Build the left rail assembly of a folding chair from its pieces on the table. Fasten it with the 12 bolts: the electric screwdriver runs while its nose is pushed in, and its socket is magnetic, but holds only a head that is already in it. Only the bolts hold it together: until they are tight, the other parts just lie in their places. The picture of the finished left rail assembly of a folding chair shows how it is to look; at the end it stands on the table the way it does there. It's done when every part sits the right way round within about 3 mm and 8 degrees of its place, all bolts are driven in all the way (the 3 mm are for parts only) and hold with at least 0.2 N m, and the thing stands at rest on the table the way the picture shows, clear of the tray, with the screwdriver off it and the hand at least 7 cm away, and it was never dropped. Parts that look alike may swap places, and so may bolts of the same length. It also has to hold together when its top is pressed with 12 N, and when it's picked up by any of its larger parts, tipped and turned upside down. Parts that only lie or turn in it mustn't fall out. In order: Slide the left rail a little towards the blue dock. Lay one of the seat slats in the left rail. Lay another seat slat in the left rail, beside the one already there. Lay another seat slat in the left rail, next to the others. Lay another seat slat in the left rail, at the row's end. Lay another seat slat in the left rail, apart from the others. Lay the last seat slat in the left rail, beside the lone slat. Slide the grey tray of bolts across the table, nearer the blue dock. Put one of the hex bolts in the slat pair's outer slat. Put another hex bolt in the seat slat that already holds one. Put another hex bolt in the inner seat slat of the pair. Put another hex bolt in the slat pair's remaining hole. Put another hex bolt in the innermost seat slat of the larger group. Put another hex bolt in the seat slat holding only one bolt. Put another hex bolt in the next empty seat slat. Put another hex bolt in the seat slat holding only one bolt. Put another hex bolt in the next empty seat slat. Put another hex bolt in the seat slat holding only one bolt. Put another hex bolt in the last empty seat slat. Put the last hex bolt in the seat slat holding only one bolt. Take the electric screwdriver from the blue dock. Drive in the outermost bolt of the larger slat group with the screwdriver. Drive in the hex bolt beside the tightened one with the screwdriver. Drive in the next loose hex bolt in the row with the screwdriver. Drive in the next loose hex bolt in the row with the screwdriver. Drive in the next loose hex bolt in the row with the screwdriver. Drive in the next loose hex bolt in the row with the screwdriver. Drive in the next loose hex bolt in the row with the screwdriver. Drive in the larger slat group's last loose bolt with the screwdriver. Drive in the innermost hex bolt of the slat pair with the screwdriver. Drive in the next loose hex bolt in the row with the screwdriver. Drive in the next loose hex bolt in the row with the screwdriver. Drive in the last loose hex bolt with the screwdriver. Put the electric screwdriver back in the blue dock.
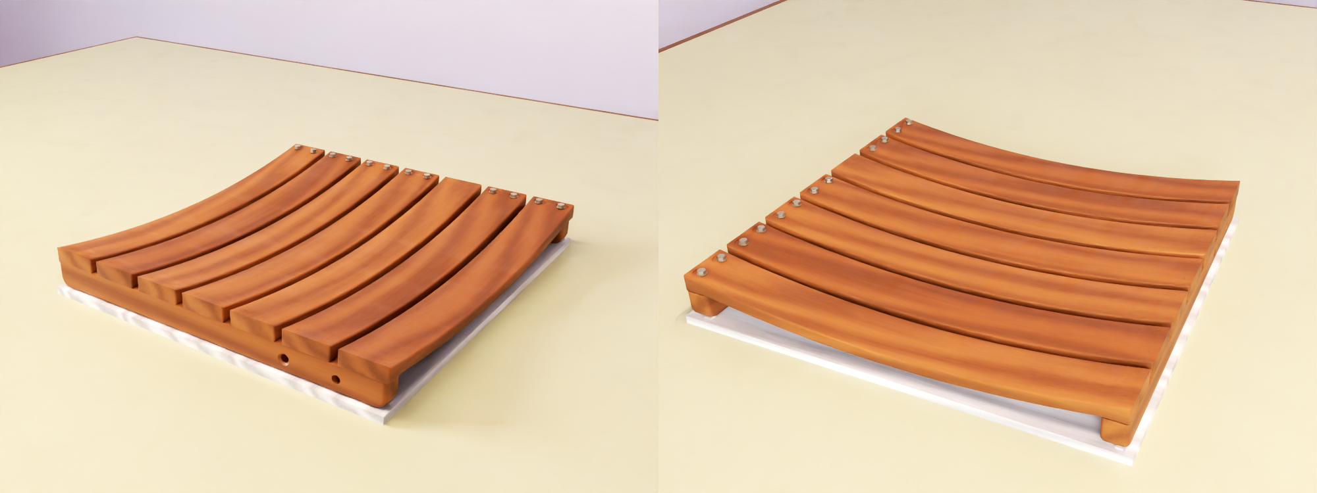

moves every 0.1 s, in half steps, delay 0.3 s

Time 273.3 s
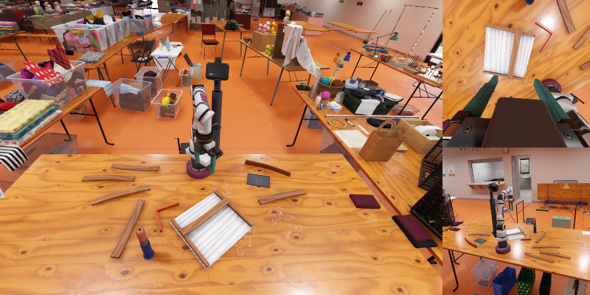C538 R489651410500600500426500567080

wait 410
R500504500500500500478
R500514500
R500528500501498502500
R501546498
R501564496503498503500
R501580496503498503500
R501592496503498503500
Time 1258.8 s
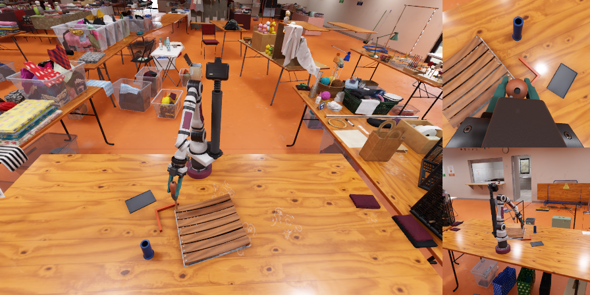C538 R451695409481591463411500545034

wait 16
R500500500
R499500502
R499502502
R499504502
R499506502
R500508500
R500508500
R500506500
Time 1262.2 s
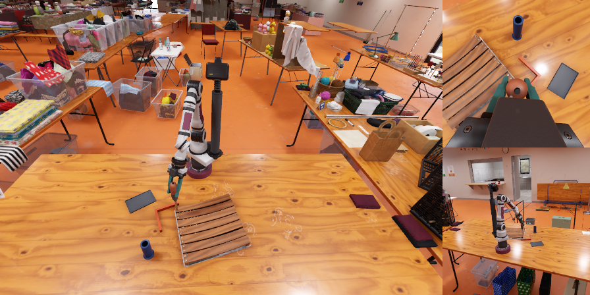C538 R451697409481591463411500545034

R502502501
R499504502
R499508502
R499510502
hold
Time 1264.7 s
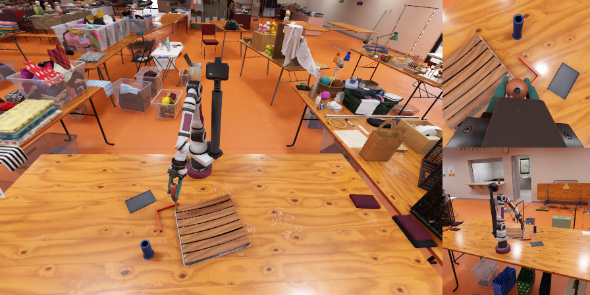C538 R451698409482591463410500544034

hold
hold
hold
hold
hold
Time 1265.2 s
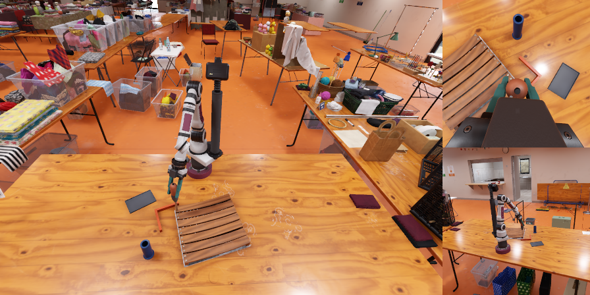C538 R451698409481591462410500545034

hold
hold
R500506500
hold
hold
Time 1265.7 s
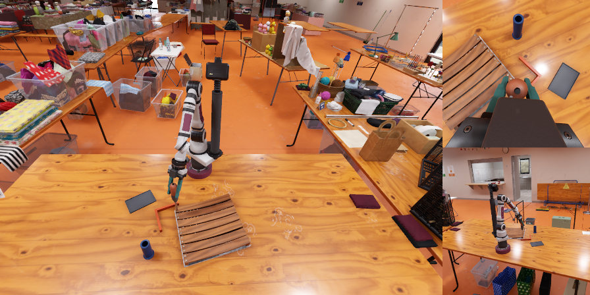C538 R451698409481591462410500545034

hold
hold
R499506502
hold
R499506502
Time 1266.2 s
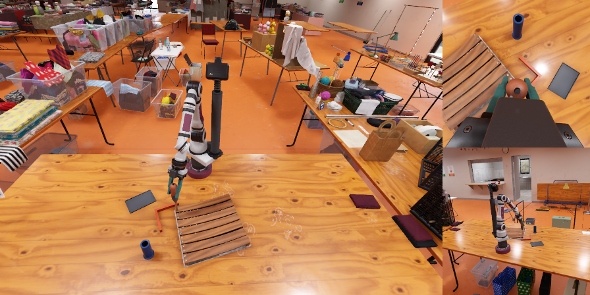C538 R451698409481591463411500545034

hold
hold
R500506500
hold
hold
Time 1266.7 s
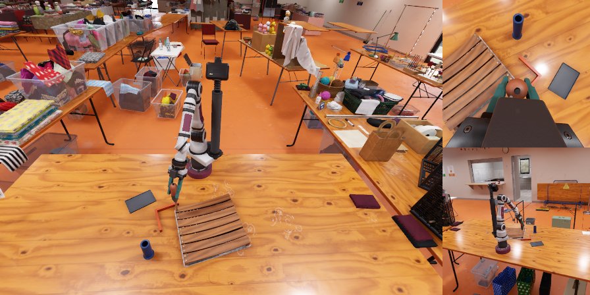C538 R451699409481591462411500545034

R500506500
hold
R500508500
hold
hold
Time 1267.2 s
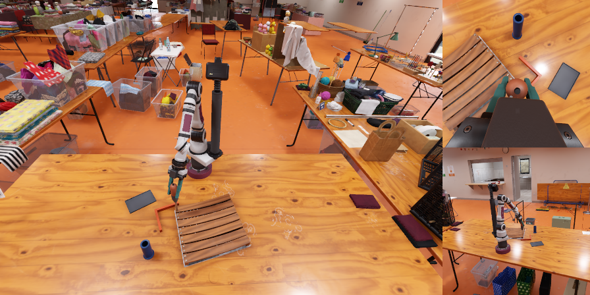C538 R451699409481591463411500545034

hold
R499506502
hold
hold
R499508502
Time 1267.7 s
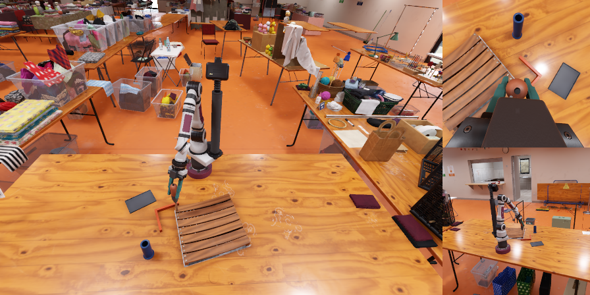C538 R451699409481591463410500544034

hold
R500508500
hold
hold
hold
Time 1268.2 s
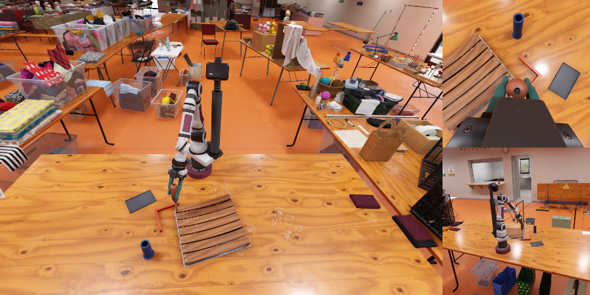C538 R451699409481591462410500545034

hold
R499502502
R499494502
R499494502
hold
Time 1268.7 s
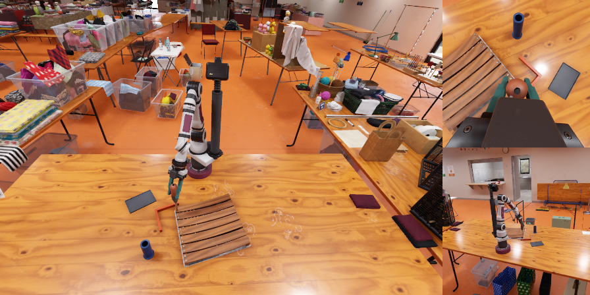C538 R451699409481591463410500545034

hold
hold
hold
hold
R498500499
R496500499
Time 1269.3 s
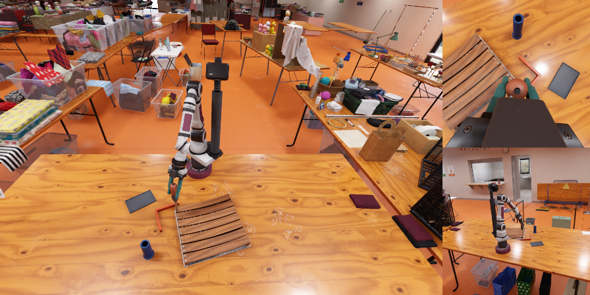C538 R451698409481591462411500545034

R498498499
R498496499
R500494500
hold
R502492501
R503492503
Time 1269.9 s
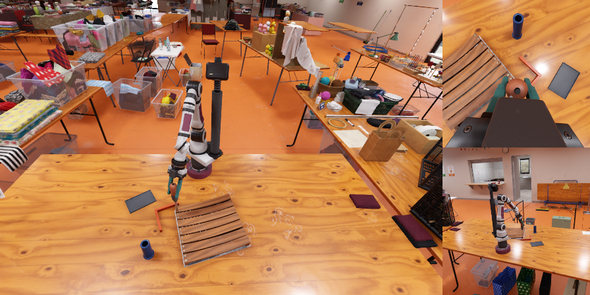C538 R451698409482591463411500545034

R503492503
R502494501
hold
hold
hold
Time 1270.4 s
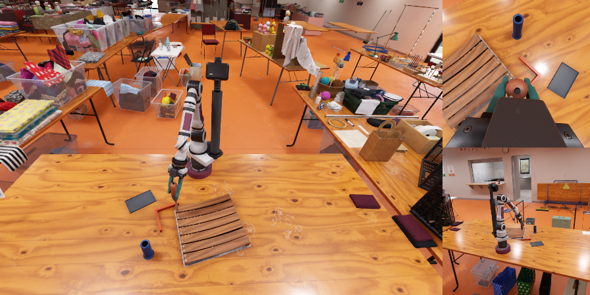C538 R451697409481591463411500545034

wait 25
R499496502
R499492504
R494490513
R490490520
R490494520
R495500515
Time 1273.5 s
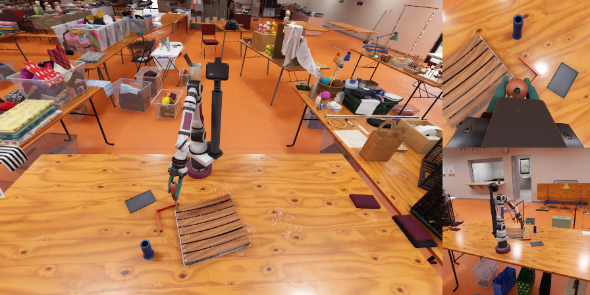C538 R451696409481591463410500545034

hold
hold
hold
hold
R499498502
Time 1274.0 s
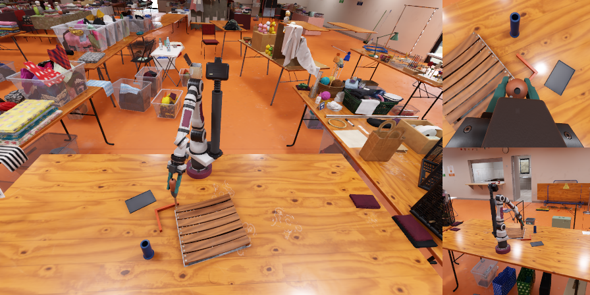C538 R449695413481591463411500545034

hold
R500498500
hold
R500498500
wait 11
R500500500
R500502500
R499504502
R499506502
R499506502
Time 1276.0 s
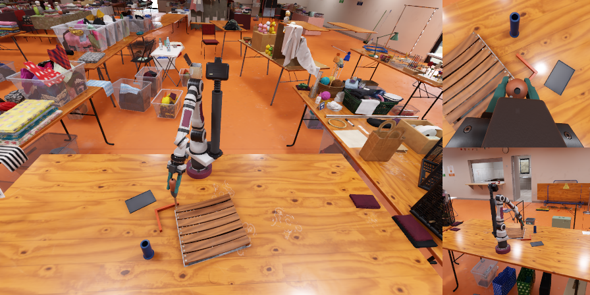C538 R449696413481591463411500545034

R500508500
R500510500
hold
R501506502
R501502502
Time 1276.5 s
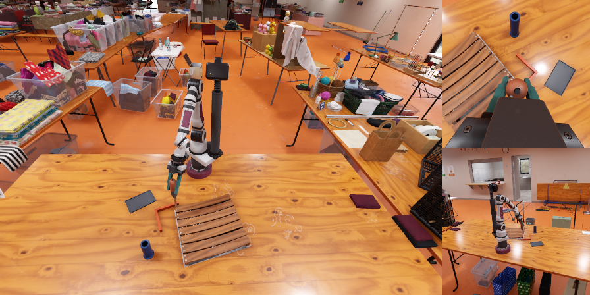C538 R449696414481591462411500545034

R499498502
R500496500
hold
hold
hold
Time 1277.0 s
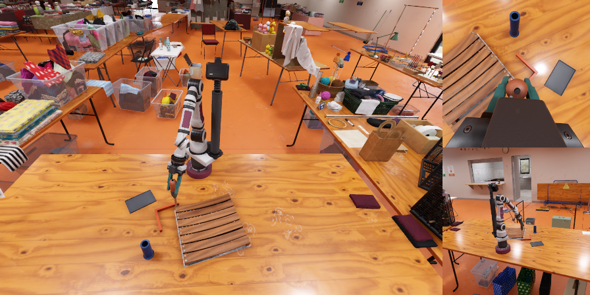C538 R449697414481591462410500545034

hold
hold
R500502500
R500504500
R501508502
R501510502
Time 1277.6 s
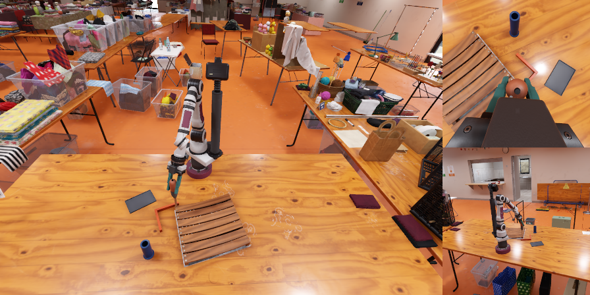C538 R449697414481591463411500545034

hold
R500506500
hold
R499506502
R499506502
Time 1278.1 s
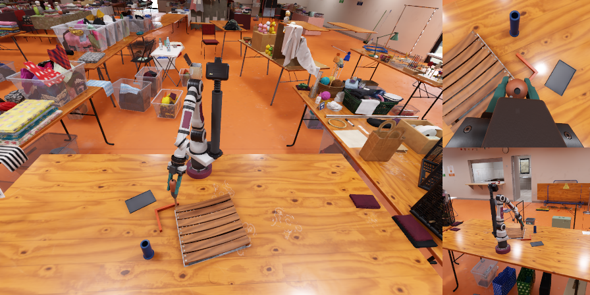C538 R449697414481591462410500545034

hold
R500506500
hold
hold
hold
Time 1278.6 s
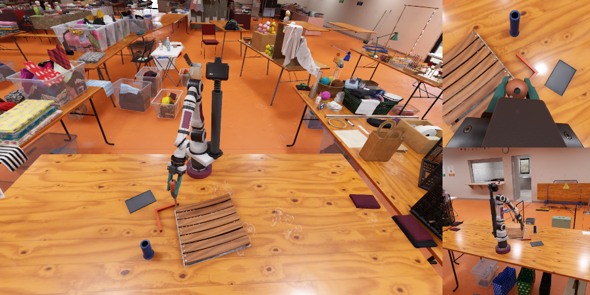C538 R449698414481591462410500545034

hold
R500506500
hold
hold
R499506502
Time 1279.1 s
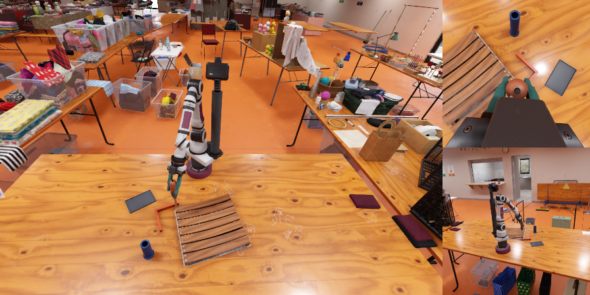C538 R449698414481591462410500544034

hold
hold
hold
hold
hold
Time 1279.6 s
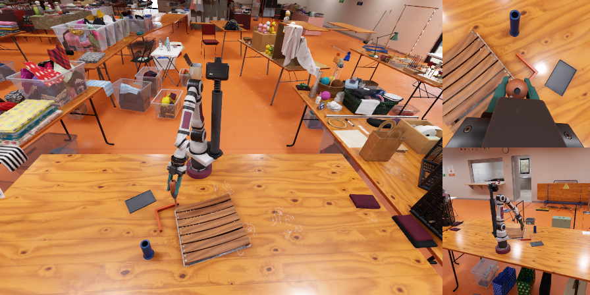C538 R449698414481591462410500544034

hold
hold
hold
hold
hold
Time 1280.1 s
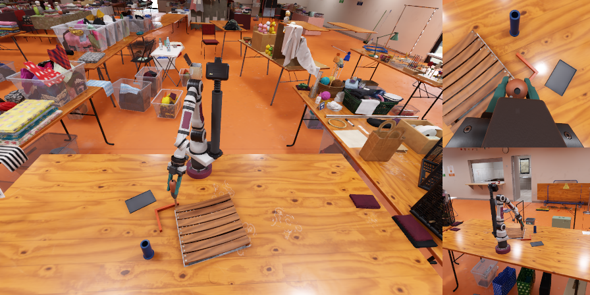C538 R449698414481591462410500545034

hold
hold
R499506502
hold
R499506502
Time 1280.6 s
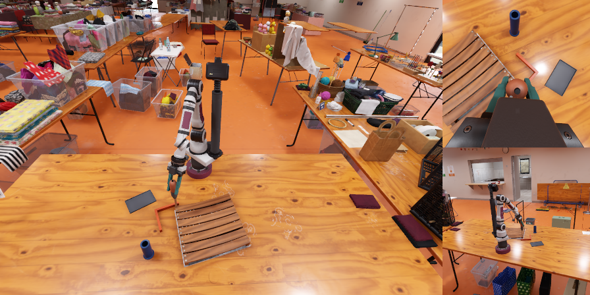C538 R449698414481591462410500545034

hold
R500506500
hold
hold
hold
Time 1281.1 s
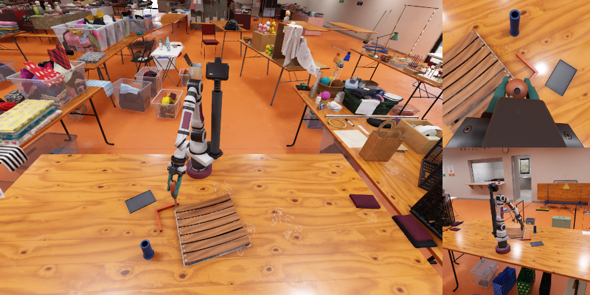C538 R449698414481591462410500545034

R499506502
hold
hold
R500506500
hold
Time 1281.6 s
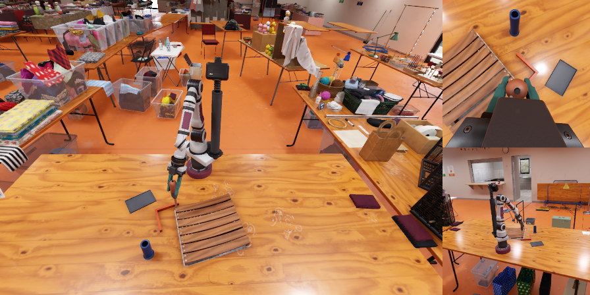C538 R449699414481591462410500545034

hold
hold
R499506502
hold
R499506502
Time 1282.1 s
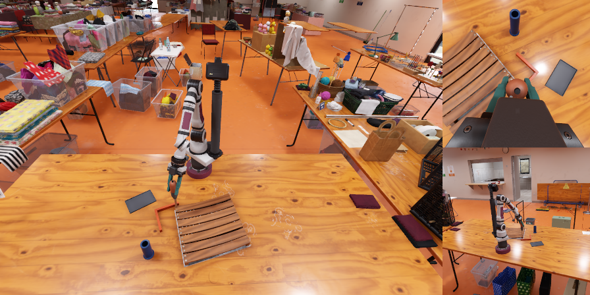C538 R449699414481591463410500545034

hold
R499508502
hold
hold
hold
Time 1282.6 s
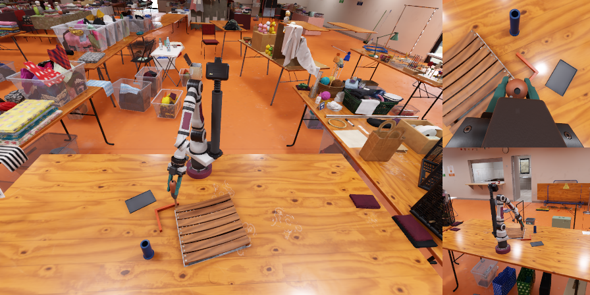C538 R449699414481591462410500545034

R502508501
hold
R499508502
R499508502
hold
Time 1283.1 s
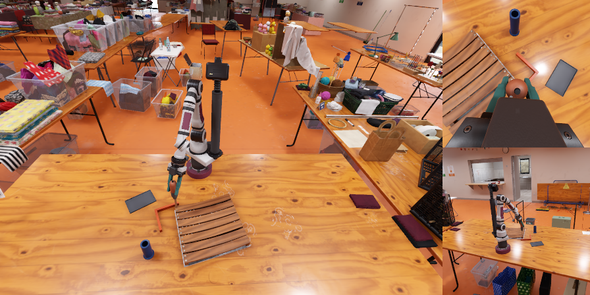C538 R449699414481591462410500545034

hold
hold
R499502502
R499494502
R501492502
hold
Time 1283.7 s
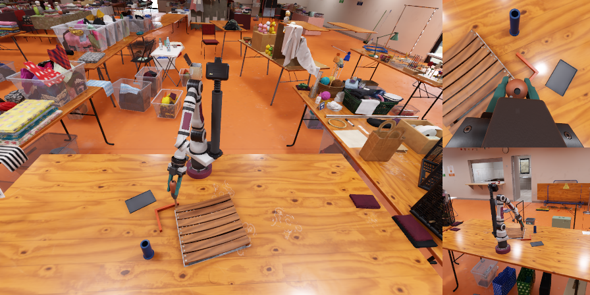C538 R449699414481591462410500545034

R500498500
hold
hold
hold
hold
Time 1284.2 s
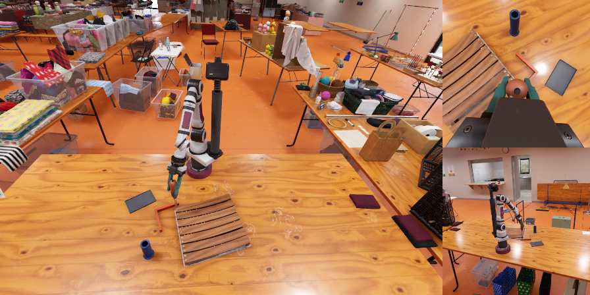C538 R449698414481591463411500545034

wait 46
R498500499
R496498499
R498496499
R500494500
R502492501
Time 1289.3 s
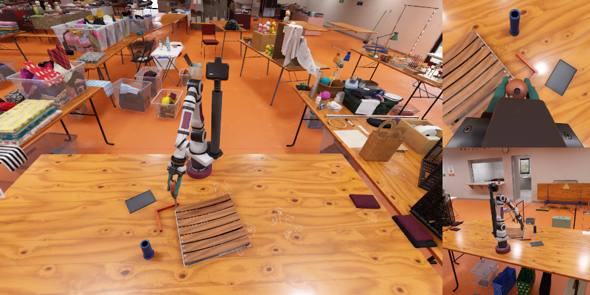C538 R449698414482591463411500545034

R501492502
R503494503
R504496501
R502494501
hold
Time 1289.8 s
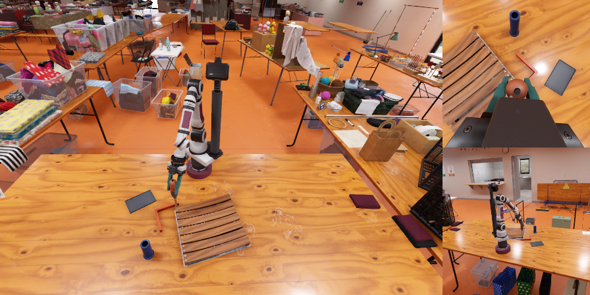C538 R449697414481591463410500545034

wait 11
R500496500
R500492500
R500484500
R497472495
R494462486
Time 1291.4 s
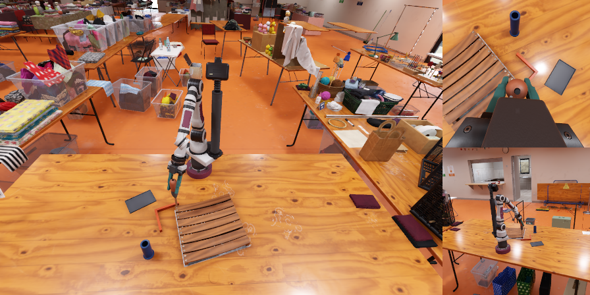C538 R450696414481591463411500545034

R487460469500498500500
R480464448498496499500
R474466429498494499500
R469470415498494501500
R465476408498494501500
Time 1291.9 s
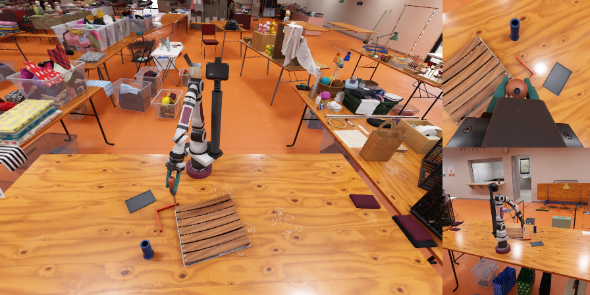C538 R448689411482591463410500544034

R462480405498494501500
R463482403498494501500
R463482403498494501500
R464480405498494501500
R465478410498494501500
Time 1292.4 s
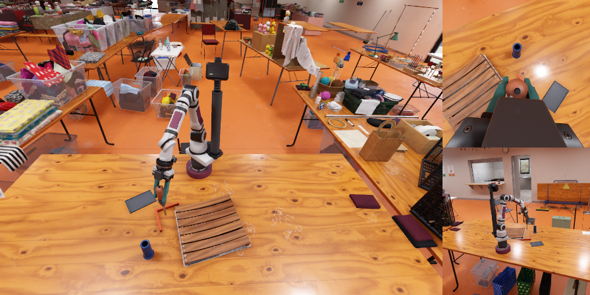C538 R440683389485591463408501539034

R467484417496494501500
R469492430496494501500
R477498447
R486502464498498501500
R494506479
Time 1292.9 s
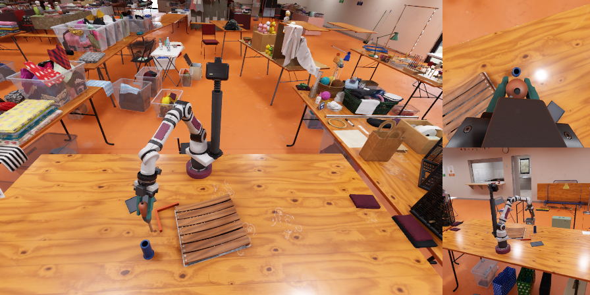C538 R431678365487592462406501534034

R497506491
hold
hold
hold
hold
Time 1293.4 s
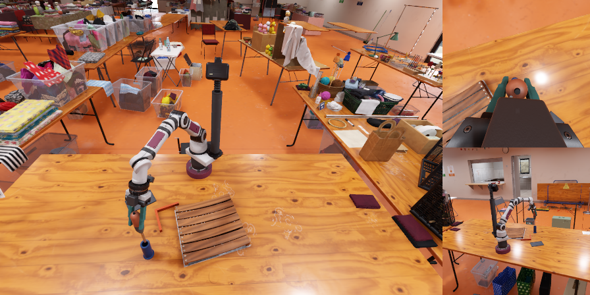C538 R428679356487591460405501532034

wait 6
R500502500
R500508500
R498520499
R498530499
R498542499
R498550501
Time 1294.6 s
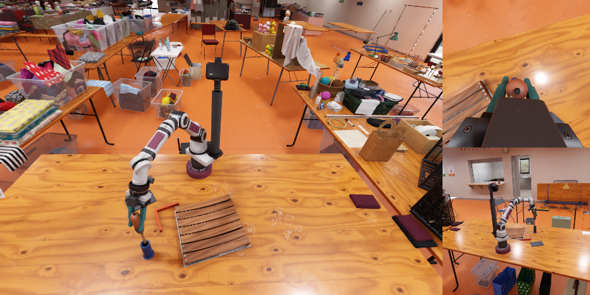C538 R428681356487591460405501532034

R499560502
R501566502
R499562502
R499550502
R500536500
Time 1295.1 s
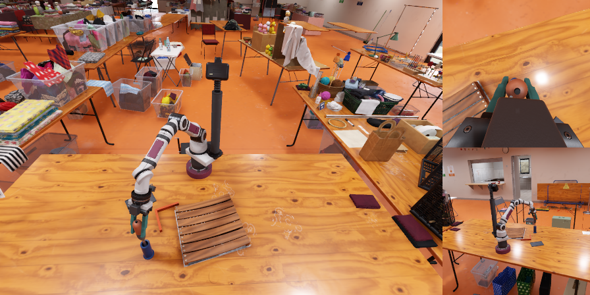C538 R427694356487591460405501532034

R502524501
R501514502
R499508502
hold
hold
